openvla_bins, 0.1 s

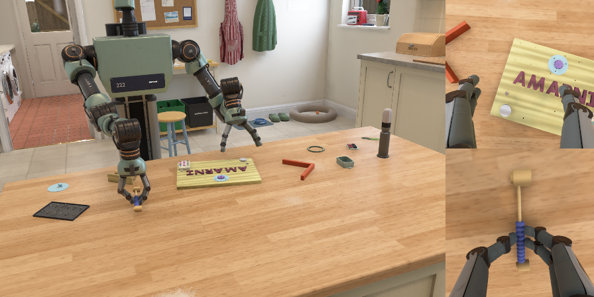R -286 166 1302, 4 94 33, 97 -12 22, 7, tips 0 -12 144, 12 13 146, -12 12 146. L 71 -12 1533, 18 98 -6, -94 15 -30, 126, tips 0 75 145, 12 -74 147, -12 -74 147. Base. Camera 617, -4 -94 -34

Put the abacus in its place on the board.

128 127 127 128 128 128 0 128 128 128 128 128 128 128 128 128 128 128 128 128 128 128 255 128 128 128 128 128 128 128 128 128 128 128 128
